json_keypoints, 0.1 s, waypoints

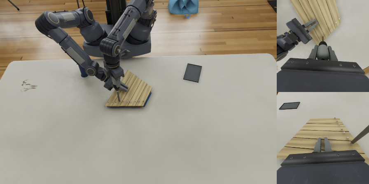R 473 68 48, 21 79 -57, 97 -25 0, 10. L 561 34 202, 0 0 -100, 82 58 0, 33. Base. Camera 1290 173 1011, -63 -2 -77, 1 100 -4
{"right": {"points": [448.4, -27.2, 116.6, 458.7, 71.8, 47.9, 487.7, 64.2, 47.8]}, "left": {"points": [561.0, 34.8, 322.2, 582.6, 49.7, 202.1, 539.2, 19.1, 202.3]}, "base": [0.0, 0.0, 0.000]}

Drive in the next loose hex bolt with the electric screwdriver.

{"right": {"points": [448.8, -26.8, 116.6, 459.2, 72.0, 47.7, 488.2, 64.4, 47.7]}, "left": {"points": [560.9, 37.2, 322.0, 578.4, 49.4, 201.9, 543.2, 24.4, 202.0]}, "base": [-0.4, 0.3, 0.000]}
